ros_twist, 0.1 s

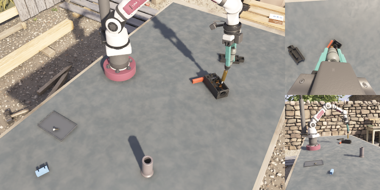R 470 -241 188, 14 -18 -97, -81 -59 0, 30. Camera -66 -1007 880, 13 67 -73, 98 -18 0

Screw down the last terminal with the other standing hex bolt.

twist: {linear: {x: 0.001, y: -0.010, z: -0.040}, angular: {x: 0.00, y: 0.00, z: 0.00}}
gripper: {position: 0.000}
